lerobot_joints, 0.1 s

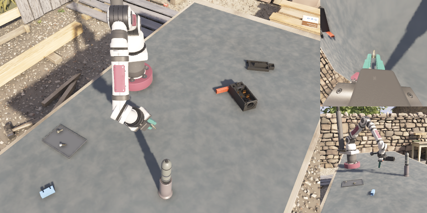R joints 100 50 94 0 80 -73, 26 -334 52, 43 39 -81, -77 -32 -56, 13. Camera -66 -1007 880, 13 67 -73, 98 -18 0
{"j1.pos": 100.3, "j2.pos": 50.2, "j3.pos": 94.0, "j4.pos": -0.2, "j5.pos": 79.7, "j6.pos": -73.5, "grip.pos": 17}

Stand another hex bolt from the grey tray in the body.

{"j1.pos": 94.5, "j2.pos": 52.4, "j3.pos": 92.6, "j4.pos": 3.7, "j5.pos": 84.3, "j6.pos": -65.3, "grip.pos": 0}
